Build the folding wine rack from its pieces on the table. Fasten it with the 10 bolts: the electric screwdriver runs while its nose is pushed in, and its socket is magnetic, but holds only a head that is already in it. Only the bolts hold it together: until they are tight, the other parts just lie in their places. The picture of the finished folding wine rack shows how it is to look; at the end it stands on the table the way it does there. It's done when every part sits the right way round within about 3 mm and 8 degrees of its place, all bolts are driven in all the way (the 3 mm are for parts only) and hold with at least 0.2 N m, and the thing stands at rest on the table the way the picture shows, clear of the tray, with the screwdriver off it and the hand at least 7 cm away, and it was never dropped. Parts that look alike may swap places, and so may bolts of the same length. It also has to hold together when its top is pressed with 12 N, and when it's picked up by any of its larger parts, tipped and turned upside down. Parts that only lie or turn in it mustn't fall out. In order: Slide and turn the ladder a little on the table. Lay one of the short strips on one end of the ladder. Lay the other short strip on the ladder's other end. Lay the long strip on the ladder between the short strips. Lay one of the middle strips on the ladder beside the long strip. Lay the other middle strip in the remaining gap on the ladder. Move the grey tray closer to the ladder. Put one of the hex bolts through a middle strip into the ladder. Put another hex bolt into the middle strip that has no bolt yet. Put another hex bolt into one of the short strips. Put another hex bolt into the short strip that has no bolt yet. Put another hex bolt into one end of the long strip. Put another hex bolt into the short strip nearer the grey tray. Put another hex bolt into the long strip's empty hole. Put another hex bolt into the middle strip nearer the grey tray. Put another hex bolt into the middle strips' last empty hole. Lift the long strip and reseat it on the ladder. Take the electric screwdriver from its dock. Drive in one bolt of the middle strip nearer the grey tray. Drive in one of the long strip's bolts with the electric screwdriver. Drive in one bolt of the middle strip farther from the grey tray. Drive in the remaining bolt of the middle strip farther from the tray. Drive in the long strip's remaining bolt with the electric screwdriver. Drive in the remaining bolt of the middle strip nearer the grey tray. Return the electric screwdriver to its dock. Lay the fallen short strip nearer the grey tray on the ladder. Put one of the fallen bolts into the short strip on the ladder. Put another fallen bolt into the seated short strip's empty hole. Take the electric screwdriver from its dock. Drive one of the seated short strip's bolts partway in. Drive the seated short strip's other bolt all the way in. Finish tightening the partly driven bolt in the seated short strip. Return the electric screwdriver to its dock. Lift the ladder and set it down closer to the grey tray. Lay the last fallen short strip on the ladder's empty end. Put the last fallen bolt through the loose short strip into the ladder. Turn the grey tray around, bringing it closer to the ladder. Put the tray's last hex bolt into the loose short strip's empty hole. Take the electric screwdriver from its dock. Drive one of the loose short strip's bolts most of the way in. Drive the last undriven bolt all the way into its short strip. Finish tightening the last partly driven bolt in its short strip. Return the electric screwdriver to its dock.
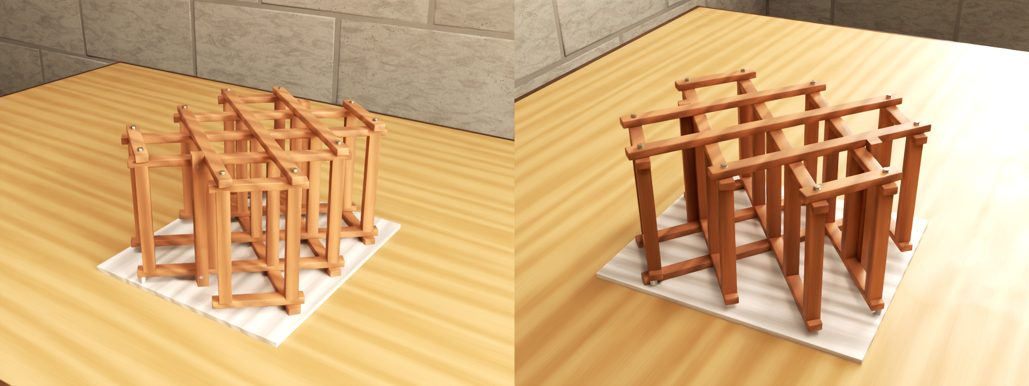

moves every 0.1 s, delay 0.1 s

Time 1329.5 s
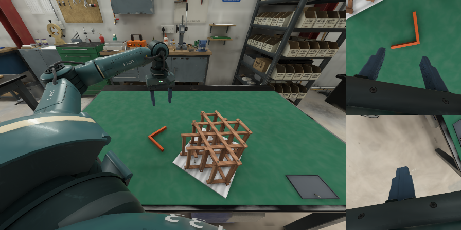C538 R614578245500600502538498593000e620540174 L486577372500600502405500470062e421538336 E542538

B494513484
B495510489
B497506493
hold
hold
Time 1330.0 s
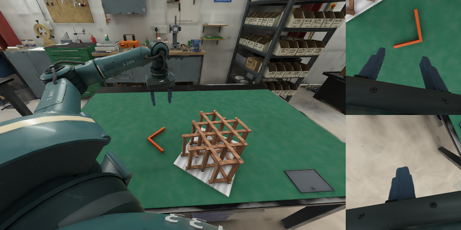C538 R614578245500600502538498593000e618540173 L486577372500600502405500470062e421538337 E542538

hold
hold
hold
hold
hold
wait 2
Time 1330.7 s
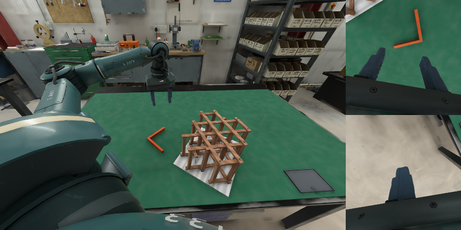C538 R613578245500600502538498593000e618540173 L486577372500600502405500470062e420538337 E542538

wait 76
L502500499500499500478
L506501497500497500500
L514502493500493500500
L523504488500488500500
L533505483500483500500
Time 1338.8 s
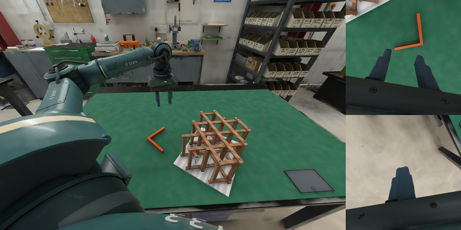C538 R614578245500600502538498593000e618540173 L490578370500600502407500463040e422538338 E542538

L540505480500480500500
L542505478500478500500
L543505477500478500500
L543505478500478500500
L544505479500477500500e537497509
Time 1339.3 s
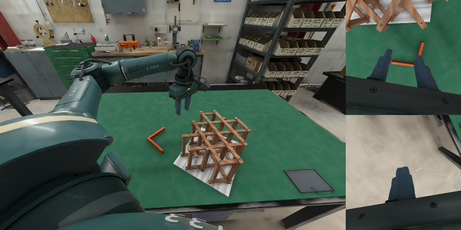C538 R613578245500600502538498593000e618540173 L509580360499600502424500435040e436538344 E542538

L544505478499477499500
L543505478500478499500
L542506478500478500500
L542505478500477500500
L542505478500477500500
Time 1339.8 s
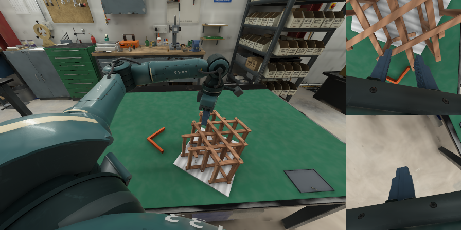C538 R614578245500600502538498593000e618540173 L532583348498600501457500410040e457538347 E542538

L542505478500478499500
L542506478500476499500
L541507479500472500500e540498491
L535508482500477500500
L527509486500488499500
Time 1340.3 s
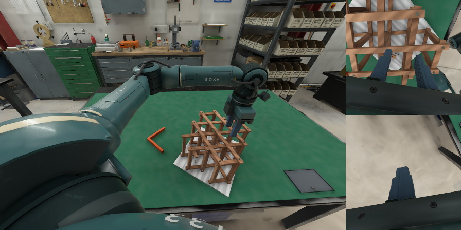C538 R613578245500600502538498593000e618540173 L554587336498600500500500400040e480538344 E542538

L516510492
L507508497
L503505499500500500500
hold
hold
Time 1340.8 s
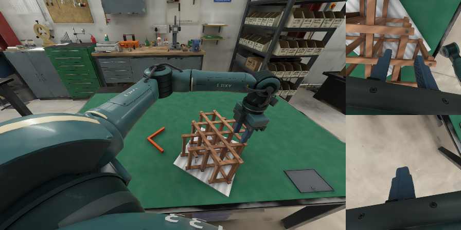C538 R613578245500600502538498593000e618540173 L562591332499600499511499401040e488539342 E542538

hold
hold
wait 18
L500501500500500500495
L500504500
L500509500
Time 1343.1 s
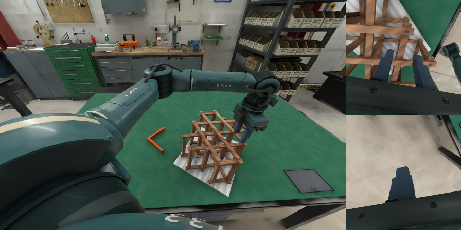C538 R613578245500600502538498593000e618540173 L562591332499600499511499401035e488539342 E542538

L499516501
L499521501501500500500
L499523501
L500522500
L500520501
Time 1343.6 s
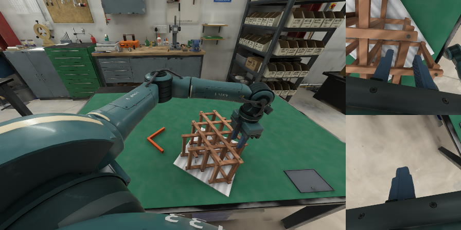C538 R613578245500600502538498593000e618540173 L561599332499600500511500401035e487543342 E542538

L500517500
L500511500
L500506500
hold
L500501500
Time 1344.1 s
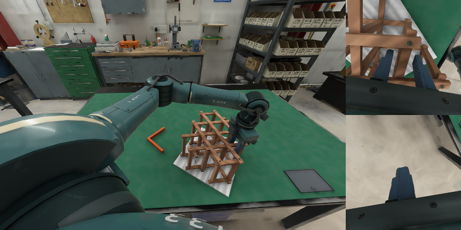C538 R613578245500600502538498593000e618540173 L561607332499600500511500401035e487547341 E542538

hold
hold
hold
hold
L500500500500500500464
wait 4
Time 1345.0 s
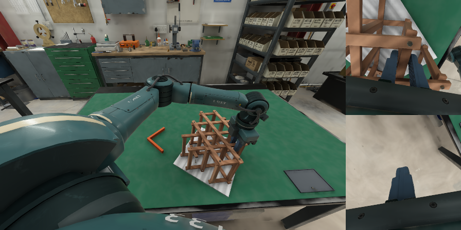C538 R613578245500600502538498593000e618540173 L562607332499600500511500401016e487547341 E542538

hold
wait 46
L499499501499500499500
L499498501
L498496502499500498500
L496494503499500497500
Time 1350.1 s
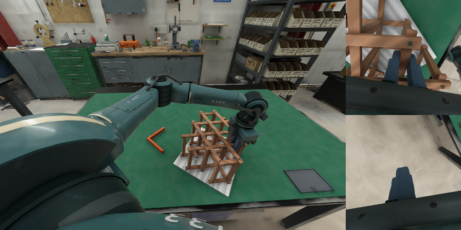C538 R613578245500600502538498593000e618540173 L561607332499600499511499401014e487547342 E542538

L495493503498500497500
L495489504498500497500
L494488504498500496500
L493488505498500496500
L493488505498500496500
